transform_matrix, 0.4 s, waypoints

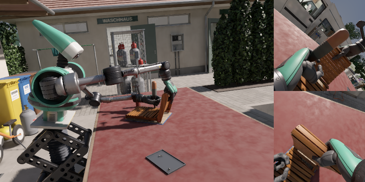R 679 -17 143, -38 31 -87, 79 -38 -48, 0, tips 29 36 124, 20 47 123, 5 46 124, -12 43 120, -27 84 110. L 636 82 105, 12 -99 -8, -99 -12 0, 2, tips 18 -35 106, 19 -59 108, 7 -44 74, -10 -40 66, -22 -39 60. Base. Camera 359 -1144 481, 12 97 -22, 99 -14 -9
right matrix: 0.483 0.791 -0.376 0.679 0.870 -0.384 0.310 -0.017 0.100 -0.477 -0.873 0.143; gripper: 0.000; thumb: 0.029 0.036 0.124; index: 0.020 0.047 0.123; middle: 0.005 0.046 0.124; ring: -0.012 0.043 0.120; little: -0.027 0.084 0.110
left matrix: 0.012 -0.993 0.119 0.636 -0.077 -0.119 -0.990 0.082 0.997 0.003 -0.078 0.105; gripper: 0.002; thumb: 0.018 -0.035 0.106; index: 0.019 -0.059 0.108; middle: 0.007 -0.044 0.074; ring: -0.010 -0.040 0.066; little: -0.022 -0.039 0.060
base: 0.000 0.000 0.000

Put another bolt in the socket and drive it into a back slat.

right matrix: 0.491 0.781 -0.385 0.678 0.866 -0.388 0.317 -0.018 0.098 -0.489 -0.867 0.142; thumb: 0.023 0.081 0.099; index: 0.019 0.029 0.113; middle: 0.005 0.035 0.118; ring: -0.012 0.041 0.119; little: -0.028 0.085 0.110
left matrix: 0.022 -0.993 0.119 0.636 -0.071 -0.120 -0.990 0.083 0.997 0.013 -0.073 0.106; gripper: 0.001; index: 0.018 -0.059 0.108; middle: 0.006 -0.044 0.074; ring: -0.010 -0.040 0.065; little: -0.021 -0.039 0.059
